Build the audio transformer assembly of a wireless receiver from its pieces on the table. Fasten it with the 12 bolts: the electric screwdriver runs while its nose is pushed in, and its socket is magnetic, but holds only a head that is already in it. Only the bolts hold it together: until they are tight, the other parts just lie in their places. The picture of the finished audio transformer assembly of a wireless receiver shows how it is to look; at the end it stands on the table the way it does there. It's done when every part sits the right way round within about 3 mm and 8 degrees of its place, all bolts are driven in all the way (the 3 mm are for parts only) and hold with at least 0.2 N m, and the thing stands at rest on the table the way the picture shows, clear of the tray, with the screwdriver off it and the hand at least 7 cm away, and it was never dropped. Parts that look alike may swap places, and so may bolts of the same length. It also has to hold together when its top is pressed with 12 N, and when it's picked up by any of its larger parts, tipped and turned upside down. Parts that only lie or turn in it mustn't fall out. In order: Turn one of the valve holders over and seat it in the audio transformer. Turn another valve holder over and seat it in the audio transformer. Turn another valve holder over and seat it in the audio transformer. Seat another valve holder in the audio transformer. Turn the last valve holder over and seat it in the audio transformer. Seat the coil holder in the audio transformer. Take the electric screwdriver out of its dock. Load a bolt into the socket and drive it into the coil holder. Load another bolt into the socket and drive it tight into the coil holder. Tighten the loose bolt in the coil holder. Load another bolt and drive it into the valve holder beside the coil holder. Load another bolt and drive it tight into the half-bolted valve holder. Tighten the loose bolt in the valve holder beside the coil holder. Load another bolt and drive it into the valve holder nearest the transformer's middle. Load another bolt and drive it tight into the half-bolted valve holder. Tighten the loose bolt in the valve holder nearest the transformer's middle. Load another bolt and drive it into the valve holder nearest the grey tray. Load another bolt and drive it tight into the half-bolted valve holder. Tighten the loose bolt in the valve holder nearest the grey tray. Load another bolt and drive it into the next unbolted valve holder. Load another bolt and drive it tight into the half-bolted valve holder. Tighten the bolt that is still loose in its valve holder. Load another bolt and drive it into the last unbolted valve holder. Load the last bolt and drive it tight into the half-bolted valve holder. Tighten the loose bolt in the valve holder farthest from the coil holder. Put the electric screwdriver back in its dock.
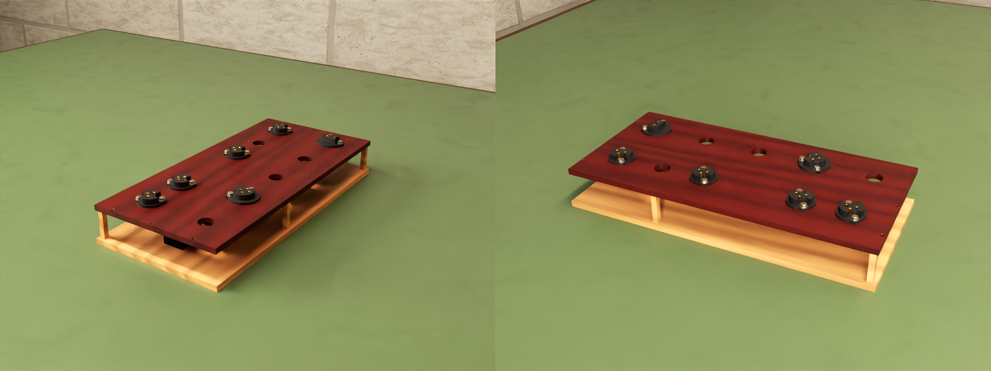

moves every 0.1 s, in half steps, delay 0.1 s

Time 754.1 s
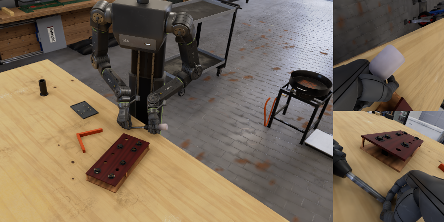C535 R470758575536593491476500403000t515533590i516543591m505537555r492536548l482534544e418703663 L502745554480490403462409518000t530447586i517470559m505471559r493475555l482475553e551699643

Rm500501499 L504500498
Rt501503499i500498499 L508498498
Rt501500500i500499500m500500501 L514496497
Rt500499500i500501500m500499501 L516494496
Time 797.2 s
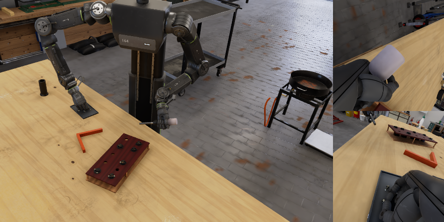C535 R406758615533593518547501412000t515532590i516544591m505537559r492534553l482533548e353653648 L513733550480489403461410519000t529447586i517470559m505471559r492475556l482475553e561694645

R501480502
R502476504 Ll500491485
R502478504
R502480504
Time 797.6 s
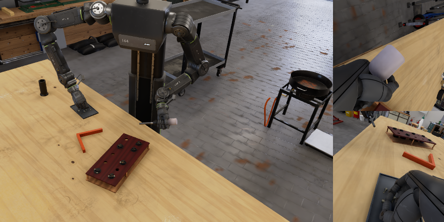C535 R405755615533593518547501412000t515533590i516544591m505537559r492534553l482533548e352650649 L513733550480489403461410519000t529447586i517470559m505471559r492475556l482475553e561694645

R501486502
Ll501491485
Ll500491485
hold
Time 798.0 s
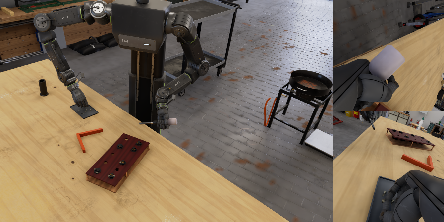C535 R405752615533593518547501412000t515533590i516544591m505537559r492534553l482533548e351648650 L513733550480489403461410519000t529447586i517470559m505471559r492475556l482475553e561694645

Lr499491488
hold
Ll500492485
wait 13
Ll499492485
hold
hold
R504498500500502500500 L501500502
R516496492500504500500r500501499l501500499 L497506504
R528492484500510500500 L495512503
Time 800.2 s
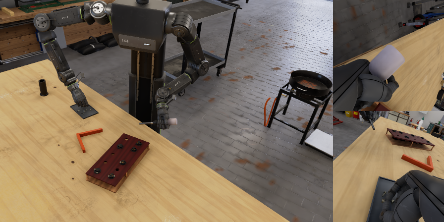C535 R406752615533593518547501412000t515533590i516544591m505537559r492534552l482533548e351648650 L513733550480489403461410519000t529447586i517470559m505471559r492475555l482475553e561694645

R542490476500512500500m500500499 L493516504
R547488474500514500500 L493520504l500492484
R551488472500516500500 L491522505
R560486467500520500500 L491524505
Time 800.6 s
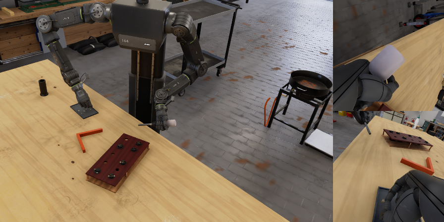C535 R413751611534593516541501409000t515533590i516544591m505537558r492535552l483533547e353652655 L512736551480488403461410519000t529447586i517470559m505471559r492475555l482475553e559695645

R575482457498526501500 L488524506
R587478446498532501500e571596572 L488522508
R591474437498536501500t500501500 L490518507
R597476435498536501500i500499500 L494512505
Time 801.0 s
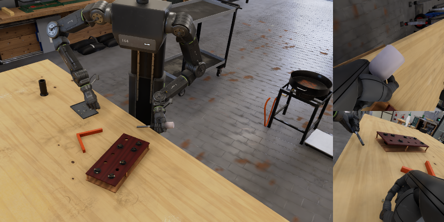C535 R426748603536592511528501404000t515533590i516544591m505537558r492535552l483533547e361665666 L510740552480488403461410519000t529447586i517470559m505471559r492475555l482476553e556697645

R603484434498536501500 L495510503503500501500l501491484
R608498435498536501500 L494508501r500490489
R611510436498536501500i500498499 L494506501
R609520437498534501500 L494504501r499490489
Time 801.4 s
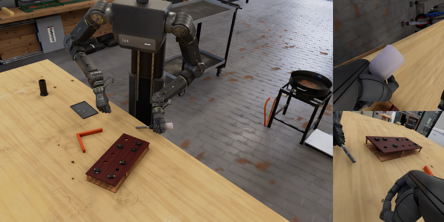C535 R441746593538593504510501400000t515533590i516544591m505537558r492535552l483533547e380684673 L509742552480489403461410518000t529447586i517470559m505471559r493475555l482475553e555697645

R606524434498534501500 L495504503
R602524436498532501500t500502499e659562477 L493504504
R597524439498530501500e635546465 L493504504
R582524449498524501500e594530456 L492504502l500492485
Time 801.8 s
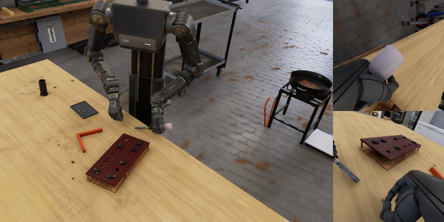C535 R458750582538593497489501401000t515533590i516543591m505537558r492535552l483533547e407699672 L508743553480489403461410518000t529447586i517470559m505471559r493475555l483475553e554698645

R561526462498518501500e556520456 L494504501
R536526475e524512463
R518526486e503508471 L496502502
R505522493 Ll500492485
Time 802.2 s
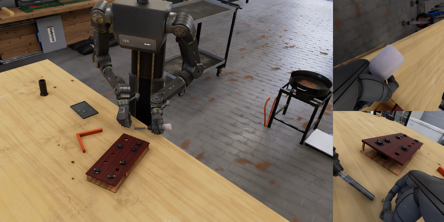C535 R470755575536593492478500403000t515533590i516543591m505537558r492535552l483533547e419703665 L507744553480489403461410518000t529447586i517470559m505471559r493475555l482475553e553698645

R502518499 L496502502
R500514500
L498502501
R498504501500502500500
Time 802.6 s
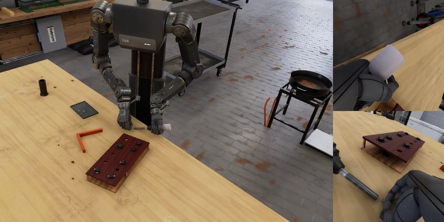C535 R471758574536593492477500403000t515533590i516543591m505537558r492535552l483533547e419704663 L506744553480489403461410518000t529447586i517470559m505471559r493475555l482475553e552698644

hold
hold
R501500502
Ll499492485
hold
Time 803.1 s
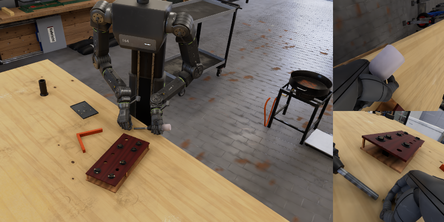C535 R471758574536593491476500403000t515533590i516543591m505537558r492535552l483533547e420704663 L506745553480489403462409518000t529447586i517470559m505471559r493475555l482475553e552698644

hold
Lr498490489
hold
Ll500491485
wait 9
Rt500503499i501497499 L498500501r499490488
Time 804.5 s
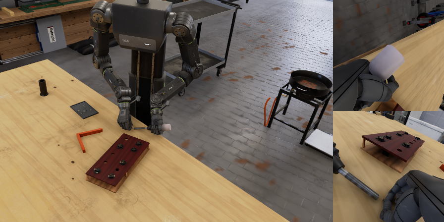C535 R471758574536593491476500403000t515533590i516543591m505537558r492535552l483533547e420704663 L506745553480489403462409518000t529447586i517470559m505471559r492475556l482475553e552698644

Rm500500498r500500498l500501499 L496500500
L493498499
Ri500497498m500500498r500500498l500500498 L490498498
Rm500501498r500501498l500500498 L488498499
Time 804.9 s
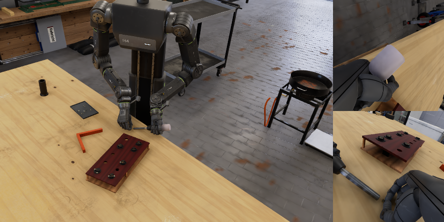C535 R471758574536593491476500403000t515533590i517543591m505537556r492535550l482534546e420704663 L506745553480489403462409518000t529447586i517470559m505471559r492475555l482475553e552698644

L488500499
Rl500501499 L487502502
L488502504
L489502505
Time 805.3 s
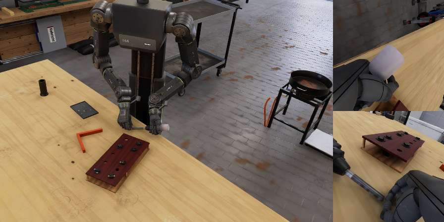C535 R471758574536593491476500403000t515533590i516543591m506538554r492536549l482534544e420704663 L504745552480489403462409518000t529447586i517470559m505471559r492475555l482475553e551699644

L488502506
L488502506
L487500505
L487500505m499492489
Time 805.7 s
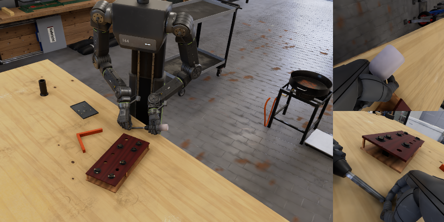C535 R471758574536593491476500403000t514533590i516543591m506538554r492536548l482535544e420703663 L502745553480490403462409518000t529447586i517470559m505471559r492475555l482475553e550699644

R502502499t501504498
hold
R504502498
R504502498 L496500502
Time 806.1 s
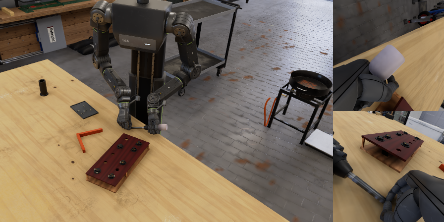C535 R470758574536593491476500403000t514533590i516543591m506538554r492536548l482535544e420703663 L502745553479490403462409518000t529447586i517470559m504471559r492475555l482475553e550699644

L498500501
L502500499
L506498499m500492490
Rt501502499i500498499 L510494497
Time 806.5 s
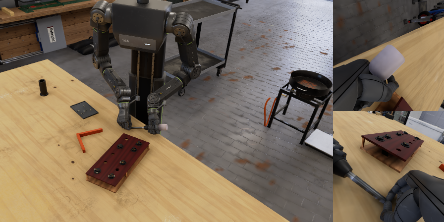C535 R470758574536593491476500403000t514533589i516544591m506538554r492536548l482535544e419703663 L502745553479490403462409518000t529447586i517470559m504471559r492475555l482475553e550699644

Rt500501500i500499500 L516492496
Rt500499500i500501500 L520492494
Rt500498500 L520490494l501491485
Ri500502500 L516490496r499490488
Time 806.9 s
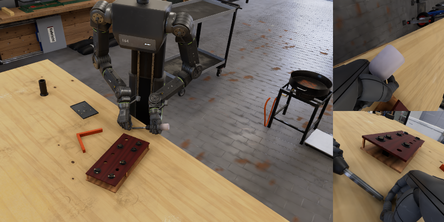C535 R471759574536593491476500403000t514532589i516544591m506538554r492536548l482535544e420704663 L504744553480489403461410518000t529447586i517470559m505471559r492475555l482475553e551699644

L511494499
Ll500492485
Rt499499501
L498498501500500500500
hold
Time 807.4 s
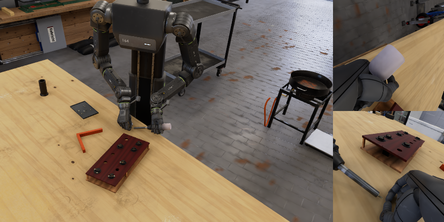C535 R471759574536593491476500403000t514532589i516545591m506538554r492536548l482535544e420704663 L506743552480489403461410518000t529447586i517470559m505471559r493475555l482475553e553698644

Ri499501501
Ll500492485
hold
Rt499498501
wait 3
Lm500491490
hold
Ll499492485
hold
hold
